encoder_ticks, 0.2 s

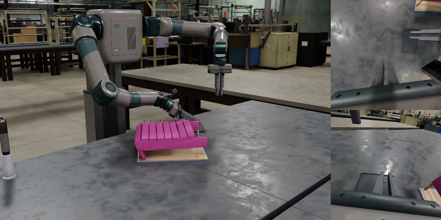R joints 46 13 -101 101 -14 -50 -104, 514 190 49, 58 63 -51, 74 -68 -1, 15. L joints 82 65 -99 116 80 -76 24, 505 379 181, 0 0 -100, -48 -88 0, 12. Torso joints 804. Base. Camera 1766 -1172 582, -72 65 -24, 67 74 -1
2573,2195,898,3192,1886,1482,860,15,2980,2792,918,3367,2953,1179,2315,12,804,0,0,2048

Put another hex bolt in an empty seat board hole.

2552,2191,899,3160,1851,1506,872,15,2980,2792,918,3367,2953,1179,2315,12,804,0,0,2048
